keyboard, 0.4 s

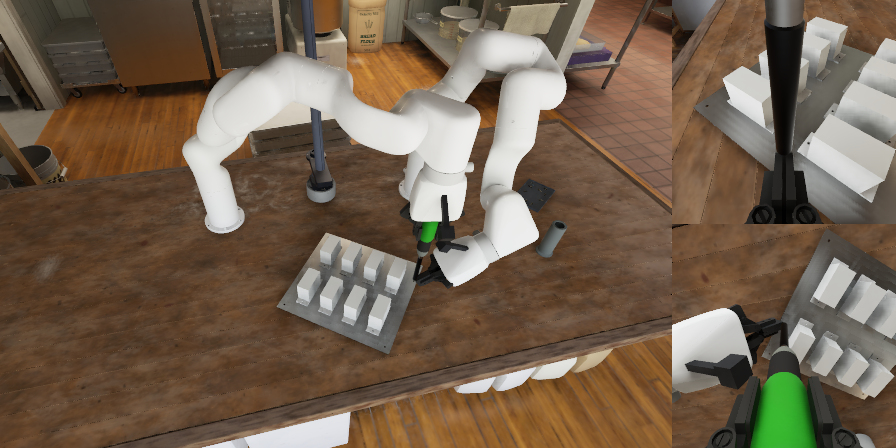R 201 589 567, -1 100 0, -100 -1 -3, 34. L 227 776 573, -84 50 -19, -22 0 98, 0. Camera 1624, 0 71 70, 100 0 0

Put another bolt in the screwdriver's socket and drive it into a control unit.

R> x34 L> f1 z14
